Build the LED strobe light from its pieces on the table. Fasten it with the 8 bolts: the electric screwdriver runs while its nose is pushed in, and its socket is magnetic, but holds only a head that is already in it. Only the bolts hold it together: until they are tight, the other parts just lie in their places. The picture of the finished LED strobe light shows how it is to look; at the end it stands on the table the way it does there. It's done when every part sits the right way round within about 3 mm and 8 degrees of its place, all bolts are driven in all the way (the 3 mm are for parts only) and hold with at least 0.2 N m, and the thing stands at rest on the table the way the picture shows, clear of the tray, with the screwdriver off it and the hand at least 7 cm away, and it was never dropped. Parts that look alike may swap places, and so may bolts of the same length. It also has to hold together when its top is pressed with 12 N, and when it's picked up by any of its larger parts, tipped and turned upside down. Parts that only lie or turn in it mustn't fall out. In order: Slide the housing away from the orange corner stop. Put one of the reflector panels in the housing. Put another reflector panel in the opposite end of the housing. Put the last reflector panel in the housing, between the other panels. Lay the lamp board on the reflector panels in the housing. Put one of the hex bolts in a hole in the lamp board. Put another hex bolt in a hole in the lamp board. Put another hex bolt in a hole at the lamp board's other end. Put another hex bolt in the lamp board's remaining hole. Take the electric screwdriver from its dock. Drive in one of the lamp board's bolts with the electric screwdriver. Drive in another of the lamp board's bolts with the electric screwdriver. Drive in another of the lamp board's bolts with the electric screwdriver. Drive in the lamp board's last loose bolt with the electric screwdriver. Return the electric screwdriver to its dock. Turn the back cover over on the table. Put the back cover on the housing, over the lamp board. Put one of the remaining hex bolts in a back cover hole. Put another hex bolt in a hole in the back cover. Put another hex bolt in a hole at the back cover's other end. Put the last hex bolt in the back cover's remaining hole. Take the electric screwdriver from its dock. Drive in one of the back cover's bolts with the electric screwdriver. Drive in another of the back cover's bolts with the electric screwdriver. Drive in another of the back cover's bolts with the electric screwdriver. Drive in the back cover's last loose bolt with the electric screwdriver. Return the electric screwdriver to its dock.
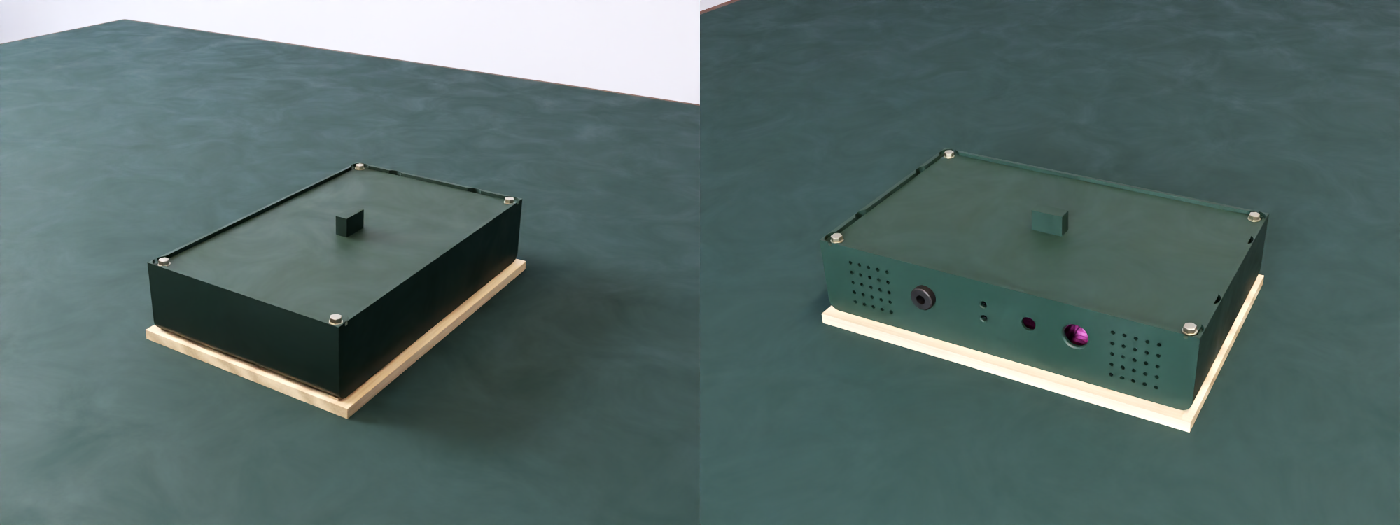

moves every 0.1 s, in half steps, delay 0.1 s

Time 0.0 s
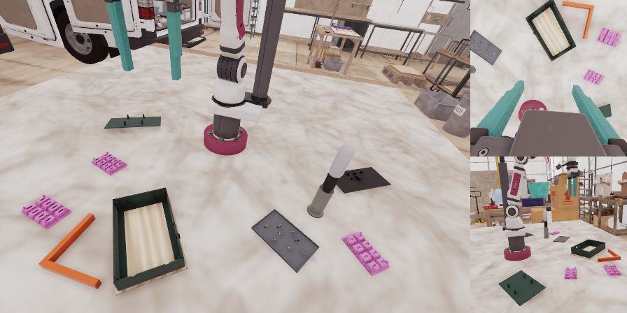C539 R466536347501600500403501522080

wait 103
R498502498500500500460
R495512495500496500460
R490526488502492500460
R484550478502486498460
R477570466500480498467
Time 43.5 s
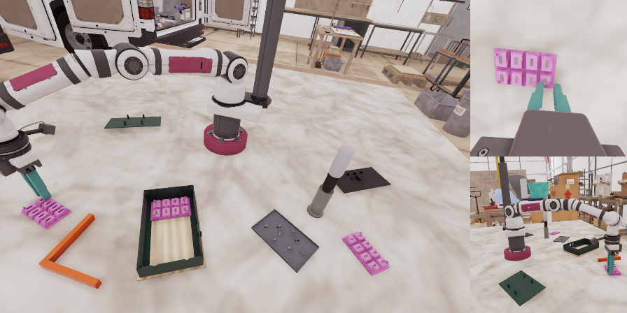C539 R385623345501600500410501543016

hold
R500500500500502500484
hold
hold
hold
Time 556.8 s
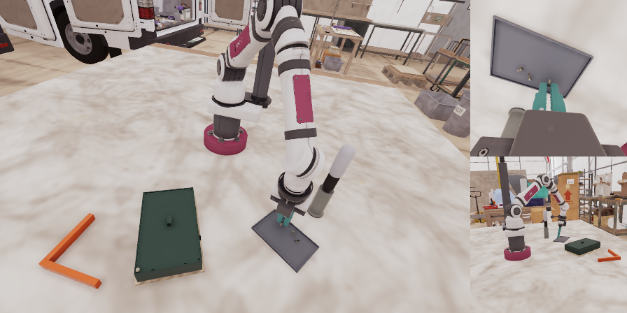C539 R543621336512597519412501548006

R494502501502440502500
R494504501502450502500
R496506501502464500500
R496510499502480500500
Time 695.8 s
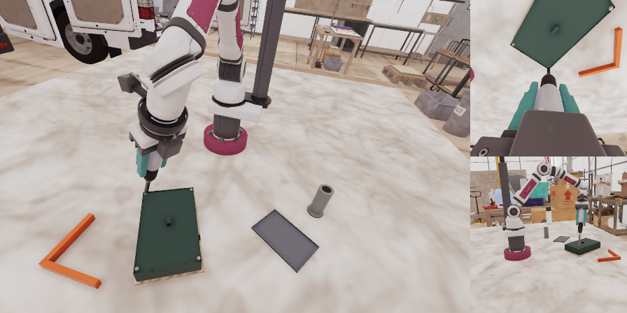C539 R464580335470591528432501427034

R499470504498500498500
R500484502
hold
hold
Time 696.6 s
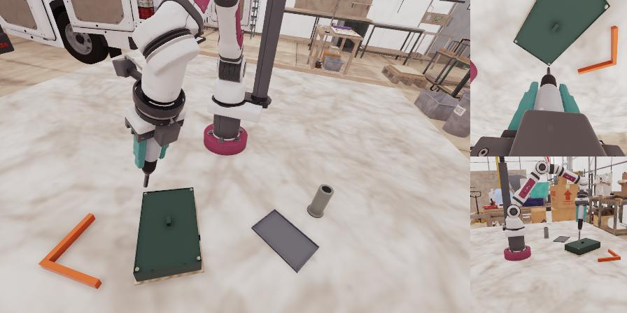C539 R463575335472592527432501427034

hold
R504494493500496500500
R508486481498490498500
R514480462495480495500
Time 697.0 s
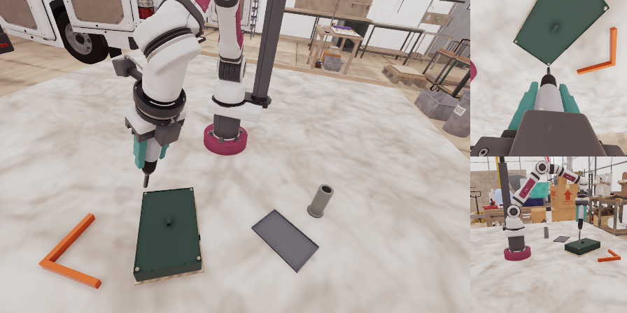C539 R464574333471592526434501425034

R519476441493468492500
R524474421493454492500
R529476408492444488500
R527484404493442486500
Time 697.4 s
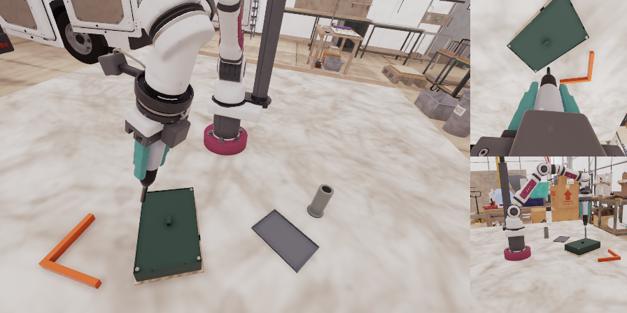C539 R468570321471594516455501411034

R525492407495442487500
R520498420494448489500
R515502434496458491500
R509504451497470493500
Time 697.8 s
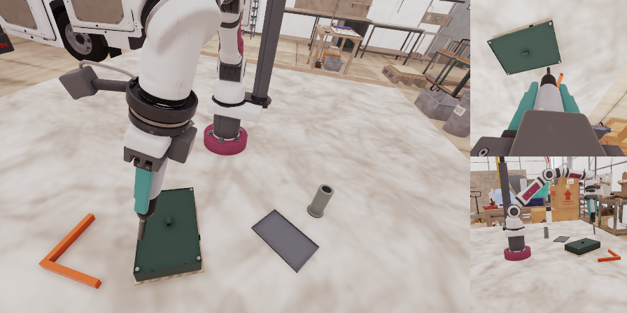C539 R473569304477597503491501400034

R505502470499480496500
R501500486498490498500
hold
hold
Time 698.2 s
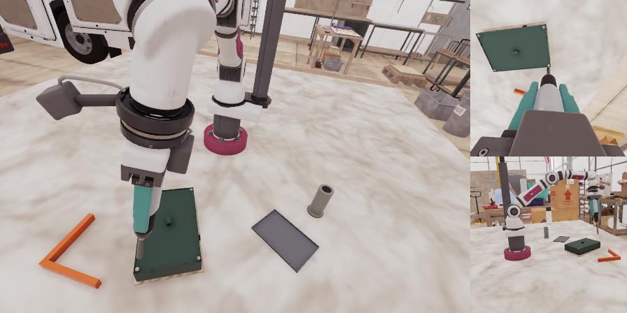C539 R474569298479598500503501400034

hold
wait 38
R494506501500500498500
R485514501501500494500
R480526500500500490500
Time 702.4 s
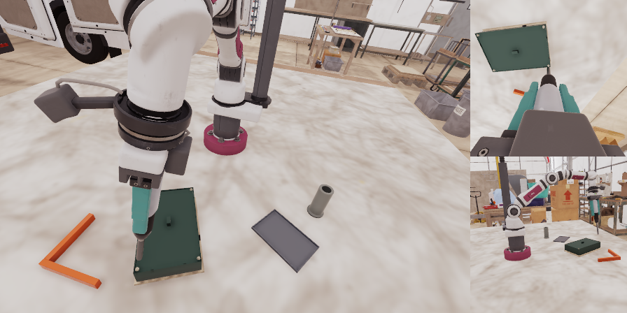C539 R473571299480598500503501400034

R476534499501500488500
R482538500500500492500
R490534500499500496500
R496520499
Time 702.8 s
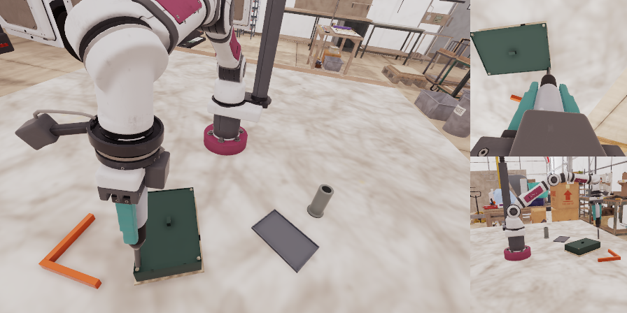C539 R469578298487599501503501400034

R498510502
R498504500
hold
R498502500
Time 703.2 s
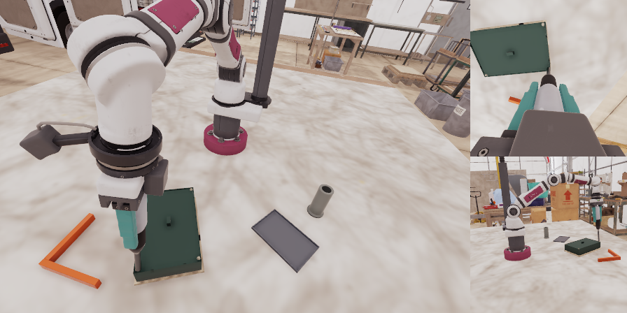C539 R468580298487599501504501400034

hold
R496502499
R496502499
R494502499
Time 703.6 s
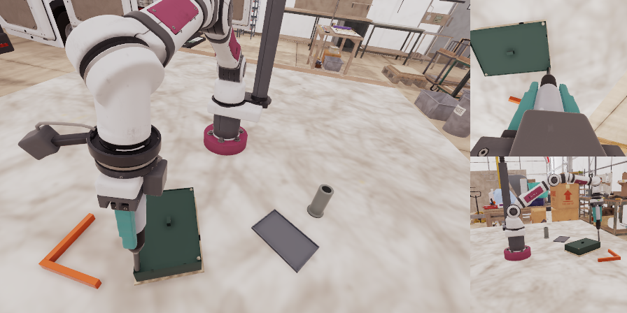C539 R468580298487599501504501400034

R494502499
R490500498499500496500
R484498497499500494500
R482498496498500491500
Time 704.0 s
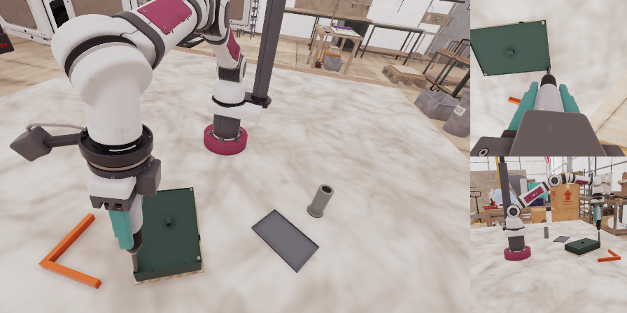C539 R466581298491600501504501400034

R482500498498500489500
R484500498498500489500
R484502497498500491500
R486502497500500492500
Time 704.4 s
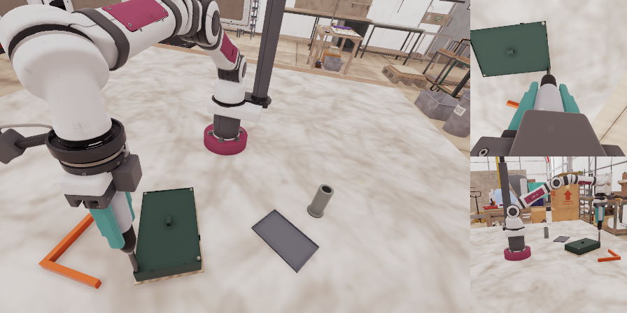C539 R463580298500600501504501400034

R486502499500500490500
R496502499500500498500
R508502500499500506500
R510502500500500508500
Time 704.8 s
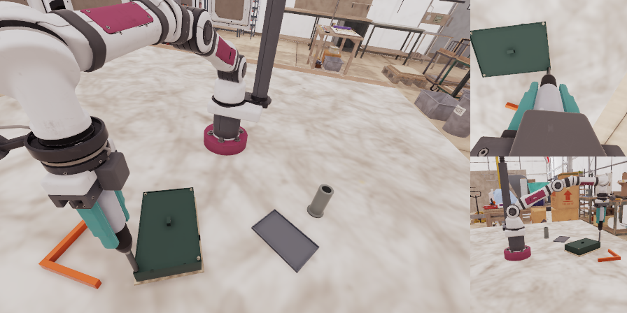C539 R462581298504600501504501400034

hold
hold
hold
hold
